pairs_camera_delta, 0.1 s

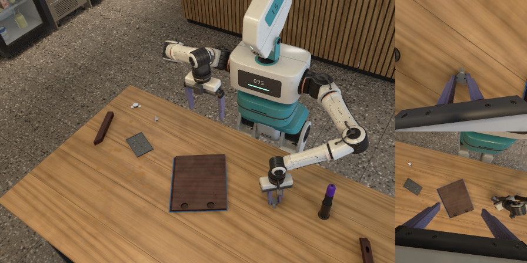R 34 -84 1493, 10 67 74, 85 33 -41, 128. L 340 307 1665, 10 67 74, -99 16 -1, 32. Base. Camera 1479, -10 -67 -74

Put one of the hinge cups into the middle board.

R: position x=+0 y=+1 z=+2 rotation rx=-0.1 ry=+0.6 rz=-0.2 | L: position x=+0 y=-2 z=-2 grip=-32 | base forward=+0 left=+0 turn_left=+0.0
